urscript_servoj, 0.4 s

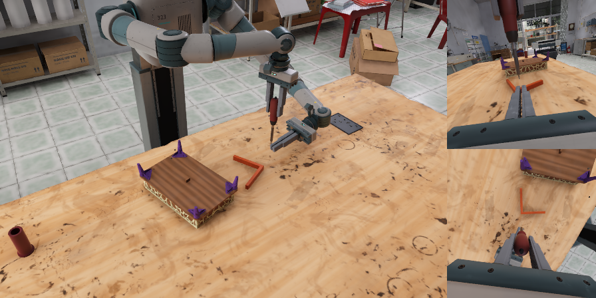R joints 95 -2 -91 69 -86 91 -34, 643 118 999, 0 0 -100, -97 -26 0, 35. L joints 35 32 -36 66 -56 75 -93, 642 138 822, 1 -98 -19, -100 -1 0, 4. Torso joints 705. Base. Camera 1458 -644 1684, -66 44 -62, 55 83 0
servoj([1.6506, -0.0374, -1.5847, 1.2014, -1.4980, 1.5812, -0.5966]) # right
rq_move(184) # right
servoj([0.6143, 0.5557, -0.6326, 1.1508, -0.9847, 1.3065, -1.6169]) # left
rq_move(248) # left
set_torso([0.705])
set_base([0.000, 0.000, 0.0000])

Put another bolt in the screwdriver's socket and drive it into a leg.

servoj([1.6528, -0.0377, -1.5834, 1.2007, -1.4964, 1.5831, -0.5971]) # right
rq_move(255) # right
servoj([0.6157, 0.5647, -0.6279, 1.1392, -0.9780, 1.3218, -1.6259]) # left
rq_move(241) # left
set_base([0.000, 0.000, -0.0003])
